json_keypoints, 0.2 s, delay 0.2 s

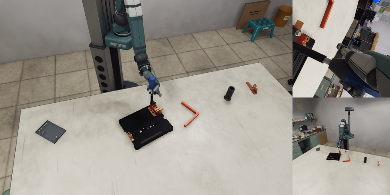R 393 -494 185, -4 -91 -40, 100 -5 0, 0, tips 66 96 79, 21 32 81, 5 27 67. Base. Camera 589 -1201 1047, -18 62 -76, 96 29 0
{"arm": {"points": [398.4, -384.6, 233.6, 383.3, -493.9, 185.3, 403.3, -494.8, 185.3], "thumb": [66.0, 95.7, 78.7], "index": [20.8, 32.5, 80.8], "middle": [5.1, 27.4, 66.8]}, "base": [0.0, 0.0, 0.000]}

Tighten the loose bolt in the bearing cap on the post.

{"arm": {"points": [398.3, -384.0, 232.1, 383.1, -493.1, 183.4, 403.2, -494.0, 183.4], "thumb": [64.5, 95.2, 79.9], "index": [21.3, 32.3, 70.9], "middle": [5.4, 32.5, 57.8]}, "base": [0.2, 0.0, 0.000]}
